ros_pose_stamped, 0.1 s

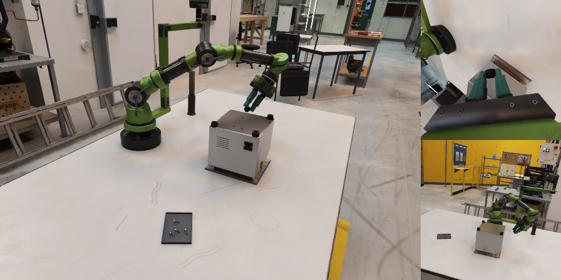R 392 228 177, -35 -45 -82, 67 49 -56, 22. Camera 752 -830 563, -40 80 -45, 88 47 5
pose: {position: {x: 0.3919, y: 0.2283, z: 0.1768}, orientation: {x: -0.414, y: -0.859, z: 0.293, w: 0.063}}
gripper: {position: 0.0220}

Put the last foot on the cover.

pose: {position: {x: 0.3886, y: 0.1971, z: 0.2059}, orientation: {x: -0.502, y: -0.805, z: 0.313, w: -0.042}}
gripper: {position: 0.0166}
